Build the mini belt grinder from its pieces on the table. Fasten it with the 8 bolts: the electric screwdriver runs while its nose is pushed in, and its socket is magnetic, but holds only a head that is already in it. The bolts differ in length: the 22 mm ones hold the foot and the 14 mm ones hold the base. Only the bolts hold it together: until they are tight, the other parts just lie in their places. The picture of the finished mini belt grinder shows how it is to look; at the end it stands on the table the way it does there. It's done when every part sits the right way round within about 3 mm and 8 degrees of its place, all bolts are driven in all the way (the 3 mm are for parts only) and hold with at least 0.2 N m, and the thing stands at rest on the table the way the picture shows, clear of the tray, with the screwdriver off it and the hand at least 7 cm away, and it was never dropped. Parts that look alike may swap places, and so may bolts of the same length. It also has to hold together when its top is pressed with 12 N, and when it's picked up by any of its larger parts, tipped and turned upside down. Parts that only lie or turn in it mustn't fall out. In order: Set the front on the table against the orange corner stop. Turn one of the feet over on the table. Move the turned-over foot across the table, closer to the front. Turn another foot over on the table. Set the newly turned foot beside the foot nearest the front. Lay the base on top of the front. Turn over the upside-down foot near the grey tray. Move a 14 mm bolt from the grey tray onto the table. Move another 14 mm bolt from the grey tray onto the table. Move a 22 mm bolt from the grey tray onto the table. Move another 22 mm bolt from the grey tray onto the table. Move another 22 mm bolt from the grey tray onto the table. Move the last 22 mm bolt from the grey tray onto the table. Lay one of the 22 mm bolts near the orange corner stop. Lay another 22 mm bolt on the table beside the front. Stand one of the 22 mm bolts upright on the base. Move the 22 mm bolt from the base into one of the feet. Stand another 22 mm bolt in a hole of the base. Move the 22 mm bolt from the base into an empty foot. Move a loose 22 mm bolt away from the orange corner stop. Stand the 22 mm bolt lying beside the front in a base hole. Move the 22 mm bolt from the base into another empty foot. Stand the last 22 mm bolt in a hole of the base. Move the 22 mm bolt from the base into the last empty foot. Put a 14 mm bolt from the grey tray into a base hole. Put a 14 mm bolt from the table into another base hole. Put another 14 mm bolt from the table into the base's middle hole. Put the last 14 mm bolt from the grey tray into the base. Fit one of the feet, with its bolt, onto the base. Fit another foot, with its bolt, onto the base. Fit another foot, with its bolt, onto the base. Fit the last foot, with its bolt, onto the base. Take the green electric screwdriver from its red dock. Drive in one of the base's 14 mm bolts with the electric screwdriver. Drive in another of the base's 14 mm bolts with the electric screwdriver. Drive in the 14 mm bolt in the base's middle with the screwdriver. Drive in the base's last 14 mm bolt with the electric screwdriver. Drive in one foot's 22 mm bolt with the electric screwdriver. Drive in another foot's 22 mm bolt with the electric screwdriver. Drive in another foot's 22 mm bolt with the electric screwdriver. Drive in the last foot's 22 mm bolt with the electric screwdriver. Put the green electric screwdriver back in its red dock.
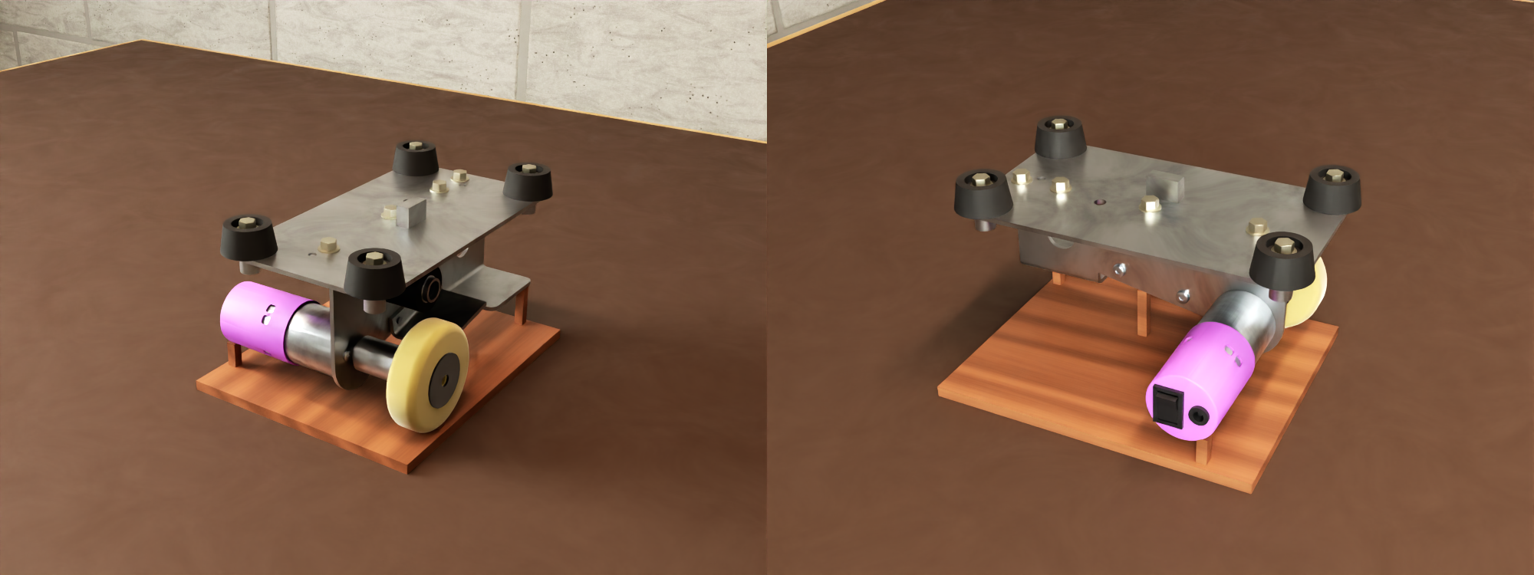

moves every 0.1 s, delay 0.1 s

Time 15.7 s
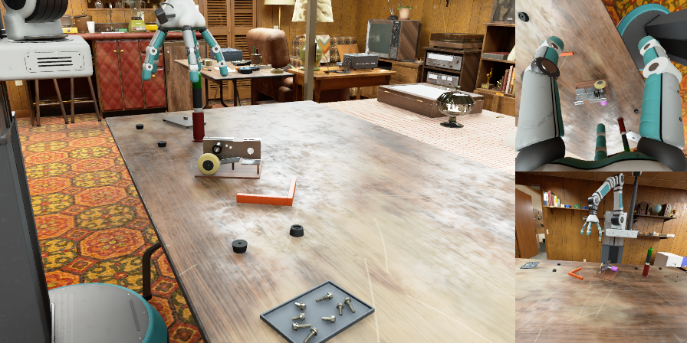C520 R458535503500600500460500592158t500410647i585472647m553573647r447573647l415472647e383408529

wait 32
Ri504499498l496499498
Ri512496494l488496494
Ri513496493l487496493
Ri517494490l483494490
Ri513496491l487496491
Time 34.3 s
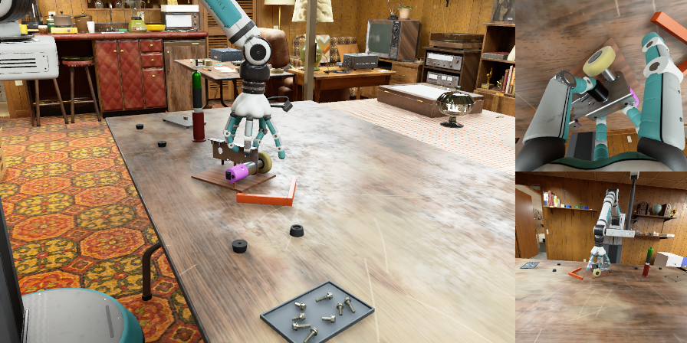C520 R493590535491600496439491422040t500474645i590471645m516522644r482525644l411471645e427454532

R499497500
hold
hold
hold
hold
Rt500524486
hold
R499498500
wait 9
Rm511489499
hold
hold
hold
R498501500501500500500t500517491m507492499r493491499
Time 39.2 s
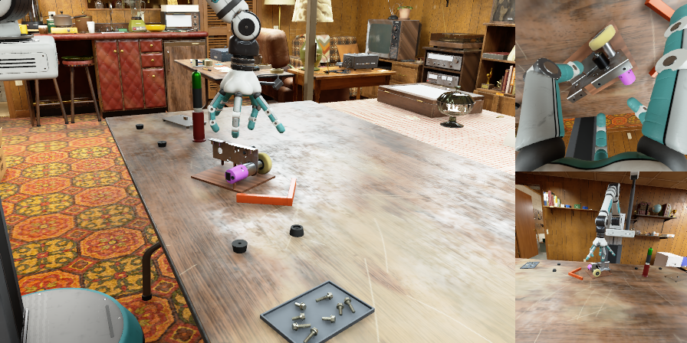C520 R486575535491600496439492421095t500445647i613463629m533545647r467545646l387463629e419441532

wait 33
R500499501t500502500m499499500r501499500
R500499507500498500500t500505500m497496500r503496500
R501499514501495500500t500509500m495493500r505493500
R501499525503492501500t500510500m493491500r506491500
R501500536504489501500t500505500m494491500r506491500
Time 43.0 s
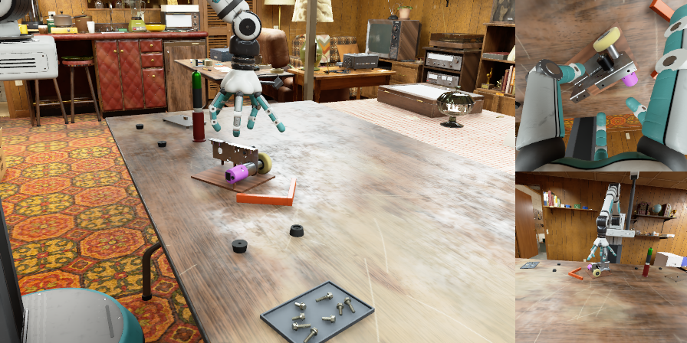C520 R486575537491600496440492420089t500448647i613463629m531543647r469543646l387463629e419442533

R503500545504486501500t500505500m497496500r503496500
R504500549505485501500t500501500r501500500
R504499551506484501500t500506499i497501502m498497499r502498499l502501502
R504498552506484501500t500506499i494502505m497496499r503496499l505502505
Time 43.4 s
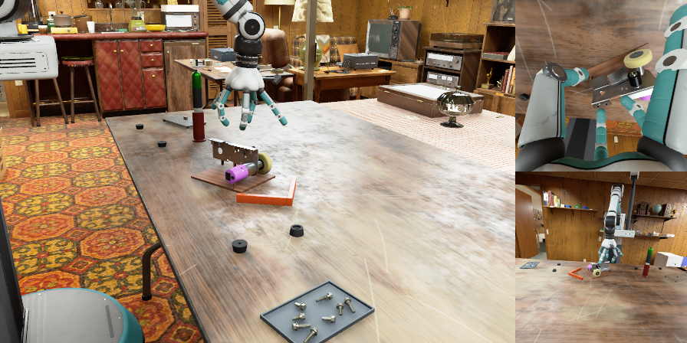C520 R487576556489599501458496409070t500457647i613463629m525535647r475535647l387463629e420445541

R502497552506484500500t500506499i494502505l506502505
R501496552506484500500t500498501i503499498m500500501r500500501l498499499
R502499552507485500500m501501501r499501501
R503501552507485499500
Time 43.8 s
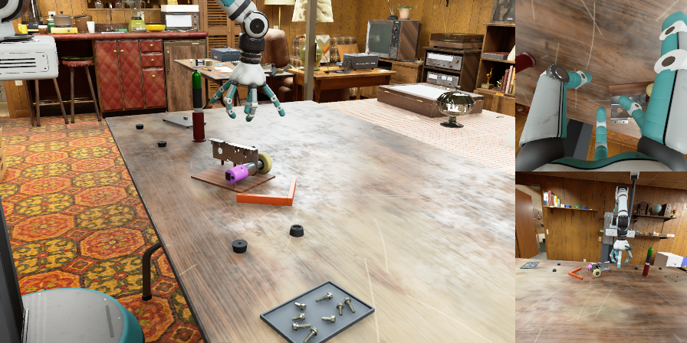C520 R488575579487599506481503402061t500462646i609465633m523532646r477532646l392465633e420449550

R503502552508484499500t500499500
R502500552508485499500
R501500551508485498500
R500500551508485498500
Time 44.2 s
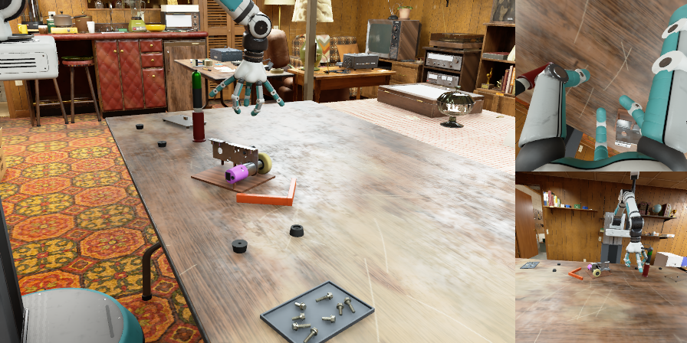C520 R489576602486598513504514401065t500459647i613463629m524533647r476533647l388463629e421456559

R498500551508485498500
R496499551509485498500
R493498551509484498500
R490499551509484498500
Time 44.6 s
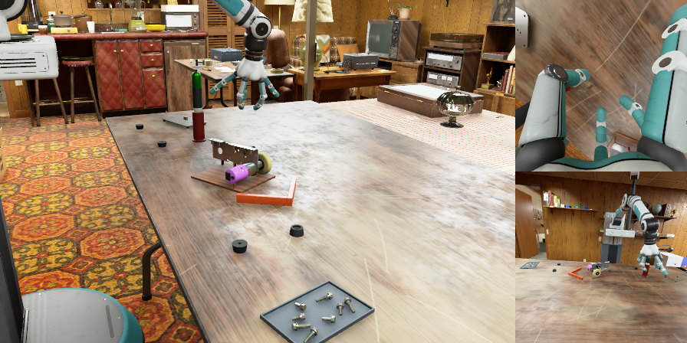C520 R488576625485597521527524407065t500459647i613463629m524533647r476533647l388463629e421465568

R484499548509484498500
R479499545509485499500
R474499542508485500500
R469499538507484501500
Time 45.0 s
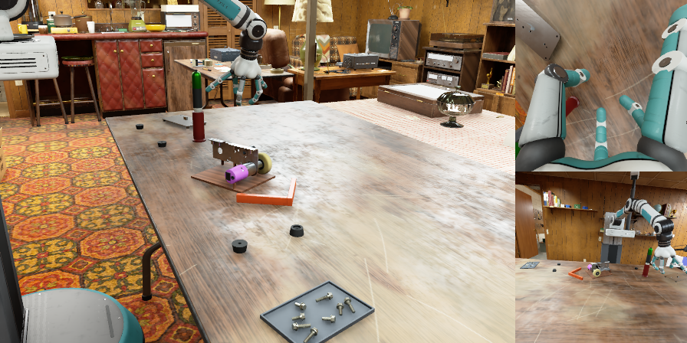C520 R482576647481594528549534420065t500459647i613463629m524533647r476533647l388463629e418472576

R463500531506484503500
R458502523505486505500
R452505512504486507500
R449508503503487509500
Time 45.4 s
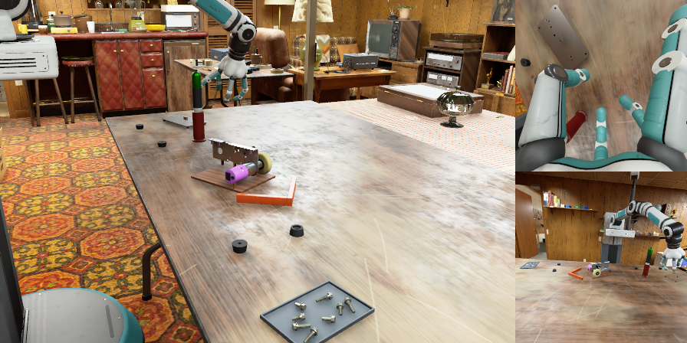C520 R466576661470590530564543436065t500459647i613463629m524533647r476533647l388463629e414475582

R451510500503487509500
R451511501503487509500
R449510500503488509500
R447509499503488510500
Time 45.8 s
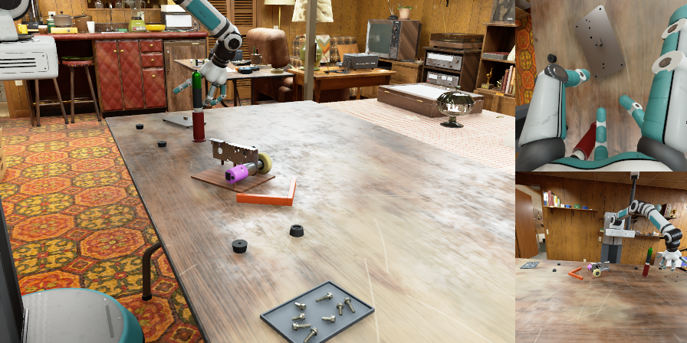C520 R444581662454585527569553451065t500459647i613463629m524533647r476533647l388463629e411473586

R448509500503488510500
R449511500504488509500
R449513499504488509500
R447514498505488509500
